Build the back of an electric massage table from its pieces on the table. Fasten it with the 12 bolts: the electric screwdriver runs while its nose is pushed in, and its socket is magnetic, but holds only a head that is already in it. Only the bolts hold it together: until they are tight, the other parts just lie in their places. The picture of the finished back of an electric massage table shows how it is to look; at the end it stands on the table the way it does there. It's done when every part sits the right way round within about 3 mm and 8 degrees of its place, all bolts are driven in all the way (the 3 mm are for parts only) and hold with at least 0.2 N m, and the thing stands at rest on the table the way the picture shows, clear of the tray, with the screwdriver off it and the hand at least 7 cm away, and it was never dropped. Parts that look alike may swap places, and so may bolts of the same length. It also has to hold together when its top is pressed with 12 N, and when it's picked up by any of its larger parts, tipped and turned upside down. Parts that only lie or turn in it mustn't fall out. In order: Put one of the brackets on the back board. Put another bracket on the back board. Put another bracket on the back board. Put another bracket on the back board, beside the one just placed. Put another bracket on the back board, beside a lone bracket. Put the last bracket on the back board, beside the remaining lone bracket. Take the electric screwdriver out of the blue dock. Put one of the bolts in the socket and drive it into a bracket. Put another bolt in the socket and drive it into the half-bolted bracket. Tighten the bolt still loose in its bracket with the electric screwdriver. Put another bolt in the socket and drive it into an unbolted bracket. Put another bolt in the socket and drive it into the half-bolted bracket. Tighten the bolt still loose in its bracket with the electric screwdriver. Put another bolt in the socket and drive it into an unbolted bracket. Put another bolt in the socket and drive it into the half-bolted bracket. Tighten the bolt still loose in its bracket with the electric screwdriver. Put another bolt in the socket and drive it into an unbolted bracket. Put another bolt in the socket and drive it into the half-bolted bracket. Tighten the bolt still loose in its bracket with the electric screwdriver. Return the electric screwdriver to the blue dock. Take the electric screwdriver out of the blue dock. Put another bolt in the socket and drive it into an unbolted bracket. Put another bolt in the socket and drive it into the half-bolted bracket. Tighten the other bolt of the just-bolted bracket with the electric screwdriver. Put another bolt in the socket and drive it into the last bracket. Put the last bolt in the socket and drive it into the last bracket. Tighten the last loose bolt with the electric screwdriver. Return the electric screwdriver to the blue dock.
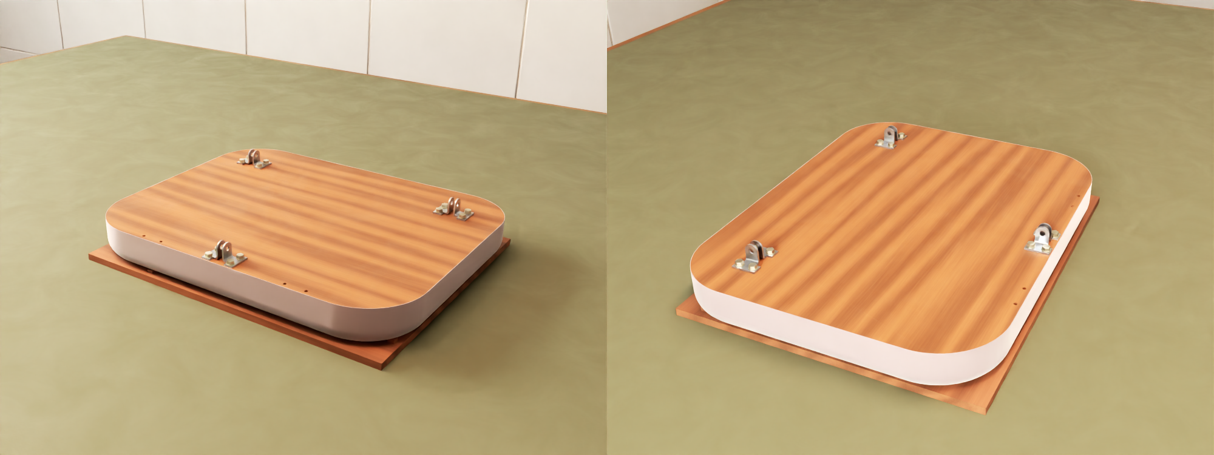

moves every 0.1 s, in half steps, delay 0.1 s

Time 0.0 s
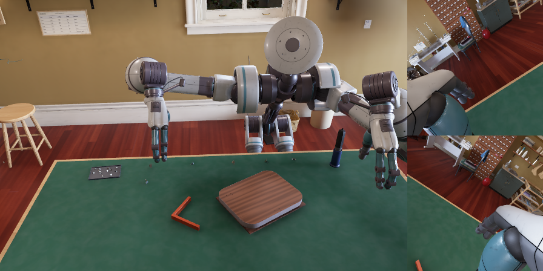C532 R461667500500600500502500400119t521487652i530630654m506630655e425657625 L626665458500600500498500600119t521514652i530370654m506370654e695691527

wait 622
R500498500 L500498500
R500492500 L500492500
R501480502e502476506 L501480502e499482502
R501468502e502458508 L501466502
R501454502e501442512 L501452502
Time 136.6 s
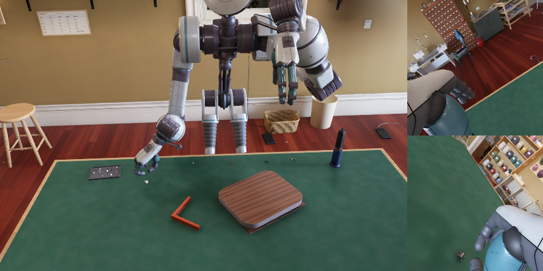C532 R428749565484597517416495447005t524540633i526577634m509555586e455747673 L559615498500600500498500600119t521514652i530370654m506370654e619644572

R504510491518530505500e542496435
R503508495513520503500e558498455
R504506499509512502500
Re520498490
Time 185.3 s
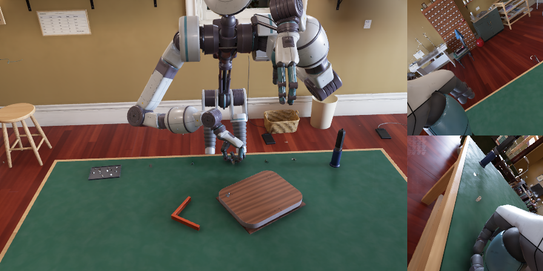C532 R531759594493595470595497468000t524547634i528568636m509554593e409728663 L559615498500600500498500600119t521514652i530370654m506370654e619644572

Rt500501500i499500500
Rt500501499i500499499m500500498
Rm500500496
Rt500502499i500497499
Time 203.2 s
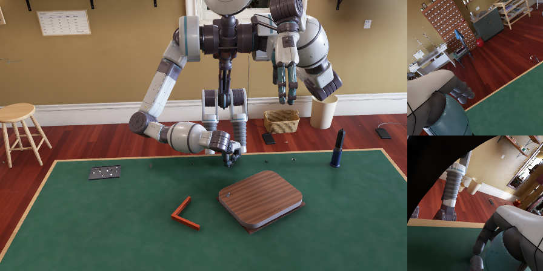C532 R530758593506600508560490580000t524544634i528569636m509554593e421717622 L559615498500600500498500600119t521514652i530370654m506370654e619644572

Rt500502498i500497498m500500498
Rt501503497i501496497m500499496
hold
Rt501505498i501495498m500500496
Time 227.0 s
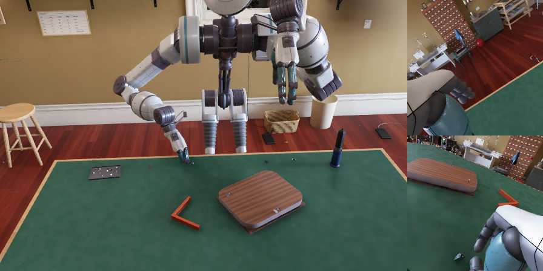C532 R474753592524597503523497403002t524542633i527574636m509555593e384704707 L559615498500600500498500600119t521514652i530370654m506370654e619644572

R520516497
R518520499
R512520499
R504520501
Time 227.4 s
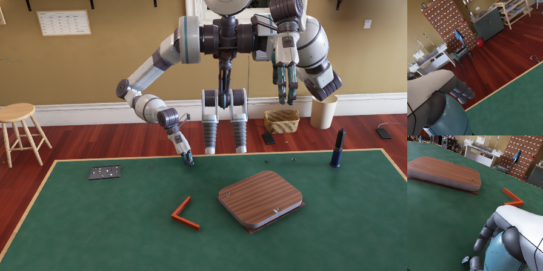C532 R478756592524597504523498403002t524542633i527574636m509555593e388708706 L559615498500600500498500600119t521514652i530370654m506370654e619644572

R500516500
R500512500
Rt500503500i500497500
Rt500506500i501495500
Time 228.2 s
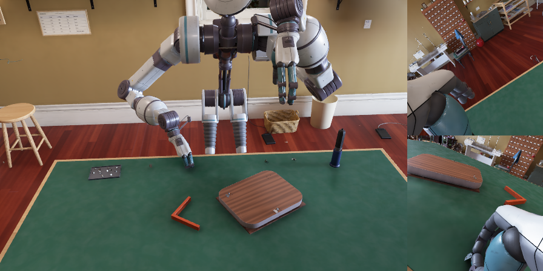C532 R479759591524597504523498403000t524548633i528568636m509555593e389710707 L559615498500600500498500600119t521514652i530370654m506370654e619644572

Rt500500499i500499499
Ri500499498m500500497
Rt501502499i501497499m500499496
Rm500499496
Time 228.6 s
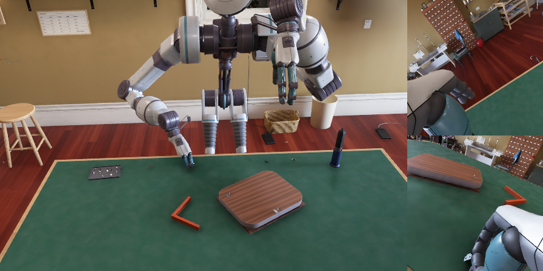C532 R478759591524597504523498403000t524549633i528566635m509555591e389710707 L559615498500600500498500600119t521514652i530370654m506370654e619644572

Rt500502500i500498500m500500496
hold
Rm500501498
hold
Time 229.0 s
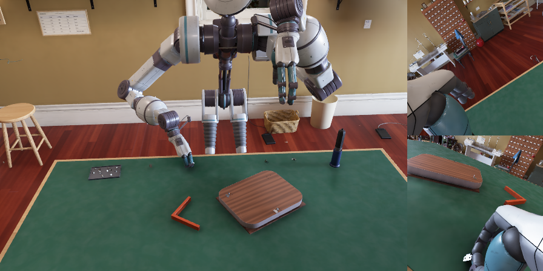C532 R478759591524597504523498403000t524549633i528565635m509555586e389710707 L559615498500600500498500600119t521514652i530370654m506370654e619644572

Rm500500499
R500500500499498504500
R502498501497500511500
R504494501495500518500
R504492501494500524500
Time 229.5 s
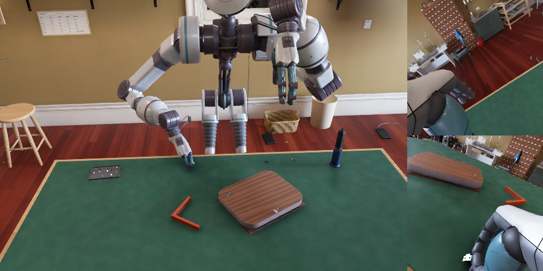C532 R479759592520598503524498403000t524549633i528565635m509555586e391712706 L559615498500600500498500600119t521514652i530370654m506370654e619644572

R504490501492500531500
R506490500491502536500
R506490500492502538500
R506490500492500538500
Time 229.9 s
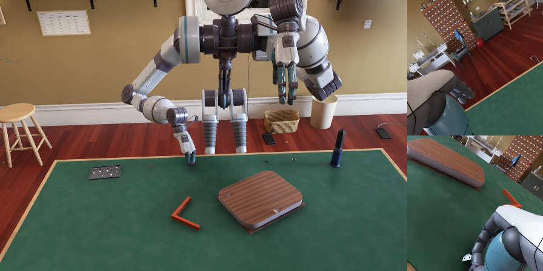C532 R478757591498600497524498403000t524549633i528565636m509555586e398719703 L559615498500600500498500600119t521514652i530370654m506370654e619644572

R504492501492500538500
R505494503492500538500
R507494502489502536500
R507498502492502538500
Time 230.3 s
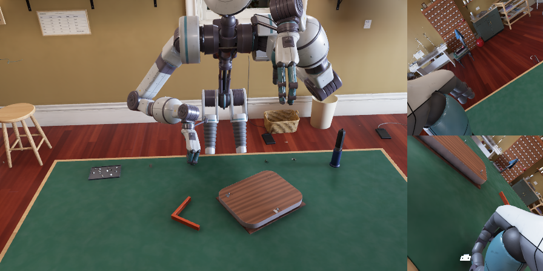C532 R478756591476597492524498403000t524549633i528565636m509555586e403724700 L559615498500600500498500600119t521514652i530370654m506370654e619644572

R506498500492500538500
R506500500492500538500
R506502500492500538500
R504504501492502538500
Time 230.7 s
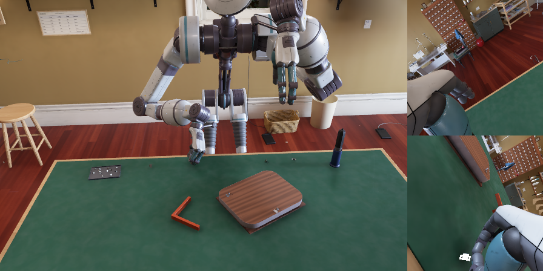C532 R478755591452587486524497403000t524549633i528565636m509555586e412730696 L559615498500600500498500600119t521514652i530370654m506370654e619644572

R504502501491502536500
R505504503491500536500
R507504502492500531500
R504504501495500526500
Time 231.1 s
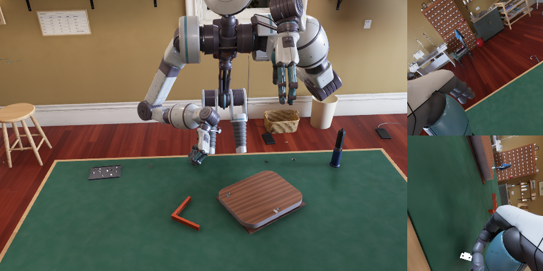C532 R478754592430569481524497403000t524550633i528565636m509555586e419735693 L559615498500600500498500600119t521514652i530370654m506370654e619644572

R502504499497500518500t501502499
R500504500497500511500i500499499
Rt501497500i500504500m500500502
Rt501492501i499510500m500499504
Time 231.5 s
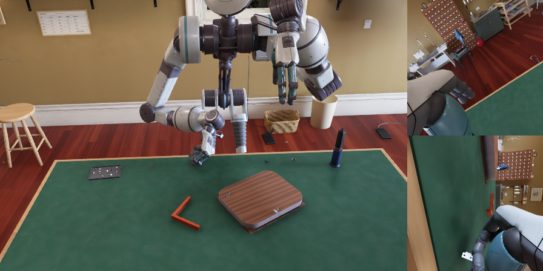C532 R478754591423560479524497403000t523550633i528565635m509555586e421736692 L559615498500600500498500600119t521514652i530370654m506370654e619644572

Rt501489502i499512500m500499505
Rt501491501m499500505
Rt501494500i499504500
Rt501498499
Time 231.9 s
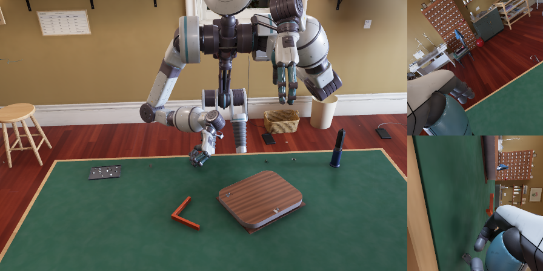C532 R479755591422559479524497403006t524539634i527577635m508554592e421736692 L559615498500600500498500600119t521514652i530370654m506370654e619644572

Rt500500499
Rt500501500
hold
R500498500t500501500
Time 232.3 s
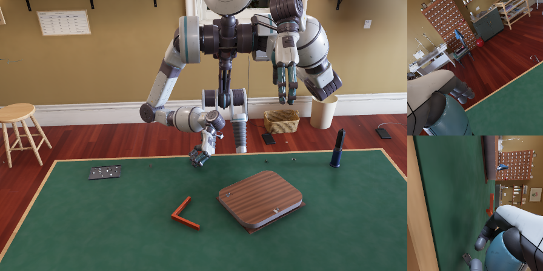C532 R478755591422559479524497403007t524538633i526577635m508554592e421736692 L559615498500600500498500600119t521514652i530370654m506370654e619644572

R500494500
R500488500502500501500t500499500i500501500
R500482500504498501500
R500476500511492501500i500501500
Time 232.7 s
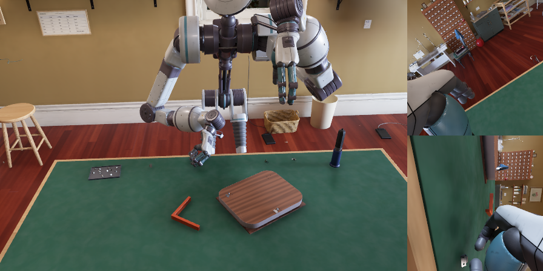C532 R478753591422559479524498403007t524539633i526578635m508554592e421736692 L559615498500600500498500600119t521514652i530370654m506370654e619644572

R500474500519484503500
R500476500526476503500
R500482500530474502500
R500488500530472502500
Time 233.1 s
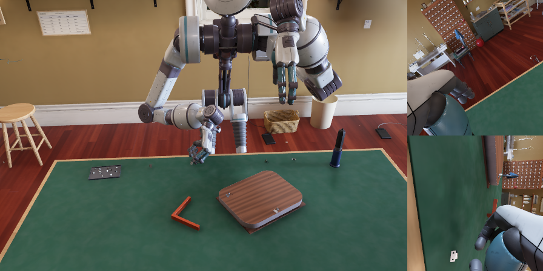C532 R479749591423560478534510407008t524538633i526579635m508554593e419735689 L559615498500600500498500600119t521514652i530370654m506370654e619644572

R501490498530472502500
R501492498529472500500
R501492498531472500500
R501492496531472500500
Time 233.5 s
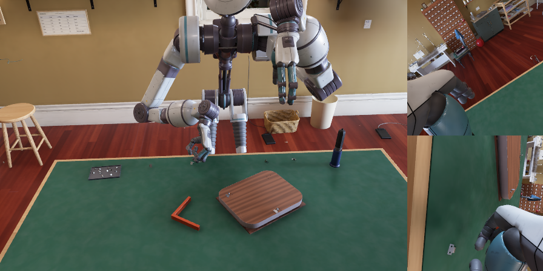C532 R479746591427564475554531421008t524538633i526579635m508554593e412731681 L559615498500600500498500600119t521514652i530370654m506370654e619644572

R501494496529472498500
R503494495528472496500
R503496495528472495500
R503496495528472495500
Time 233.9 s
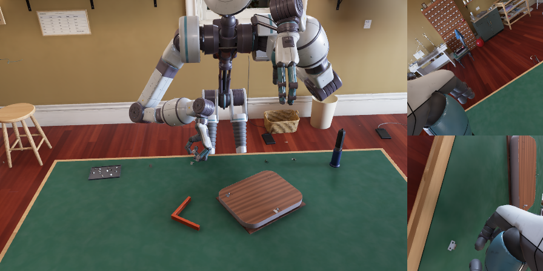C532 R480745590433570474568544442008t524538633i526579635m508554593e408728674 L559615498500600500498500600119t521514652i530370654m506370654e619644572

R503500495529472492500
R502500493528472490500
R502504493526472489500
R500504494523470487500
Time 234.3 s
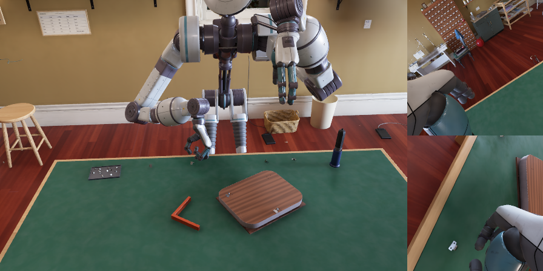C532 R481745590442578475580549466008t524538633i526579635m508554593e404724668 L559615498500600500498500600119t521514652i530370654m506370654e619644572

R500506494525470485500
R498508494524472483500
R498508494523474479500
R497510497520474476500
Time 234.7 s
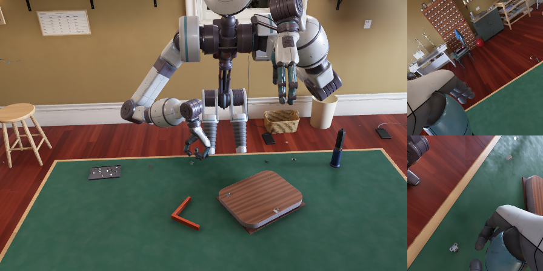C532 R482746589454586477589545489008t524538633i526579635m508554593e400721665 L559615498500600500498500600119t521514652i530370654m506370654e619644572

R495510495517476472500
R495512495517476471500
R495512495516478469500
R495514495514480469500
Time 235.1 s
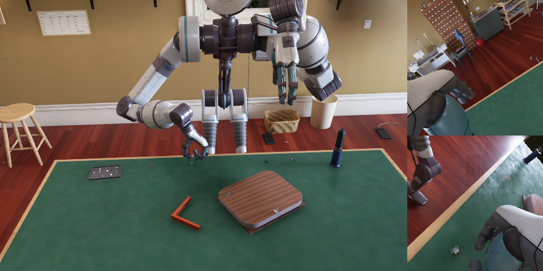C532 R482749588474595482595528511008t524538633i526579635m508554593e395717666 L559615498500600500498500600119t521514652i530370654m506370654e619644572

R493514496513482465500
R493512498509484466500
R493512498509488471500
R496510499504492478500
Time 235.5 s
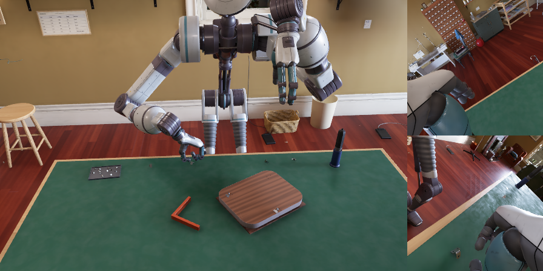C532 R482751588499599488597504526008t524538633i526579635m508554593e392714670 L559615498500600500498500600119t521514652i530370654m506370654e619644572

R498506499503496487500
hold
hold
hold
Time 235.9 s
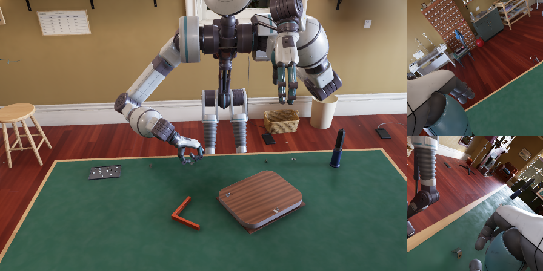C532 R482752588510599491595493530008t524538633i526579635m508554593e392715672 L559615498500600500498500600119t521514652i530370654m506370654e619644572

hold
hold
R500500500501500498500
R500502500501500496500
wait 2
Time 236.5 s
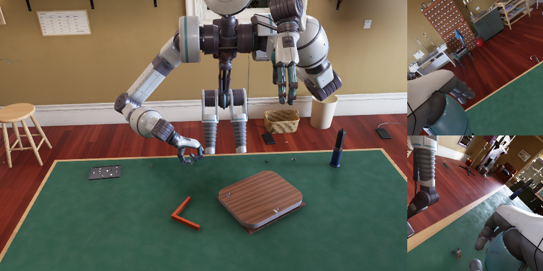C532 R482752588511599492595491529008t524538633i526579635m508554593e392715672 L559615498500600500498500600119t521514652i530370654m506370654e619644572

hold
Re493492496
hold
hold
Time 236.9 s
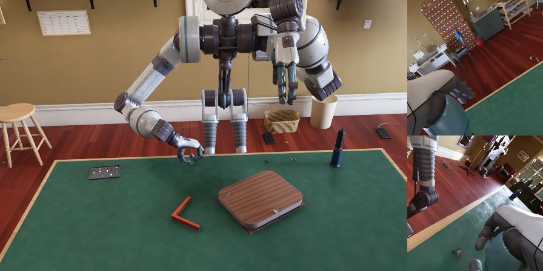C532 R482753588512599491595491529008t524538633i526579635m508554593e391714672 L559615498500600500498500600119t521514652i530370654m506370654e619644572

hold
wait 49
R498496501502502501500t500501500i500499500
R498492499505508503500t500503499i500498499m500500498
R496488495512516505500m501500496
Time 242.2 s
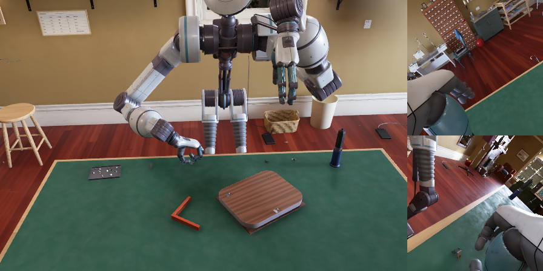C532 R482752588511599493596492527007t524539633i526578635m508554592e391713672 L559615498500600500498500600119t521514652i530370654m506370654e619644572

R492484494521526507500
R487484491529536509500i500499500m500500496
R481490491538546508500m500500497
R479500491537546506500
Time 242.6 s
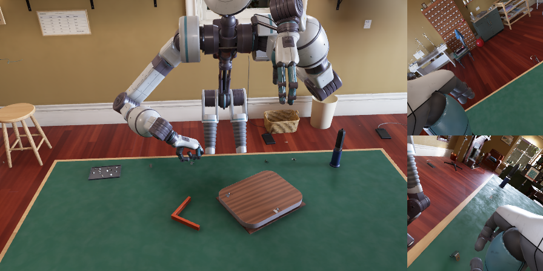C532 R480749587506600507600494507004t524541633i526576635m509554587e391713670 L559615498500600500498500600119t521514652i530370654m506370654e619644572

R481510491534542503500t500499501i500500501m500500506
R486514494527534499500
R491514496518524499500
R496510499510514499500
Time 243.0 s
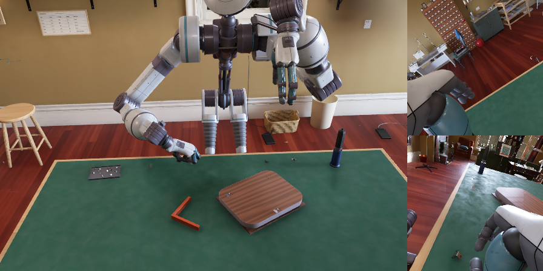C532 R476751586509596527597497478005t524540633i526576636m509554592e391713670 L559615498500600500498500600119t521514652i530370654m506370654e619644572

hold
hold
hold
hold
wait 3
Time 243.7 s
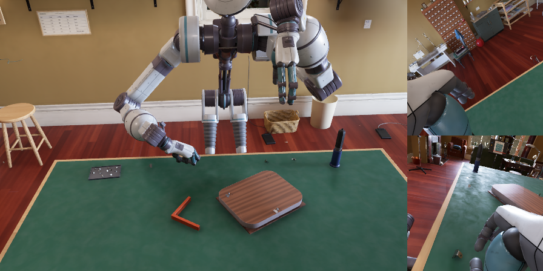C532 R476752587511595530597497474005t524540633i526576636m509554593e391714671 L559615498500600500498500600119t521514652i530370654m506370654e619644572

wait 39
R501500502
R504502505
R507504511
R511506516
R512510520
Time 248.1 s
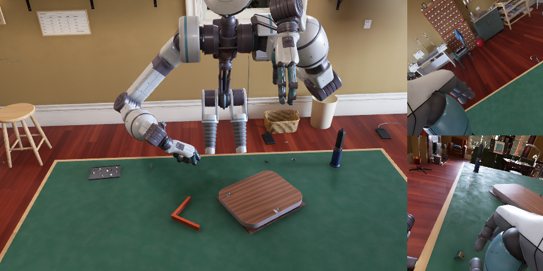C532 R477752588511595530597497474005t524540633i526576636m509554593e391714672 L559615498500600500498500600119t521514652i530370654m506370654e619644572

R512514522
R512518520
R508520514
R504520507
